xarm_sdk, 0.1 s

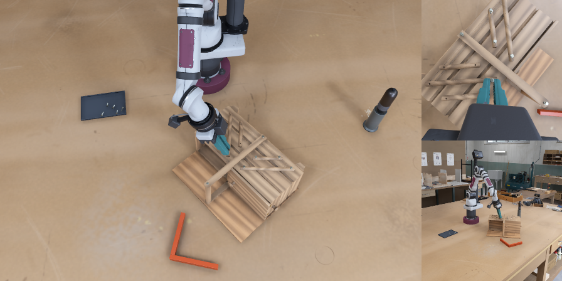R 380 10 151, 8 35 -93, 94 -34 -4, 6. Camera 879 -82 1090, -49 5 -87, 13 99 -1
arm.set_servo_cartesian([380.0, 10.3, 150.6, -177.2, -21.0, 68.9])
arm.set_gripper_position(66)

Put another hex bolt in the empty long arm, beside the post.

arm.set_servo_cartesian([380.0, 10.3, 148.6, -177.2, -21.0, 68.9])
arm.set_gripper_position(41)
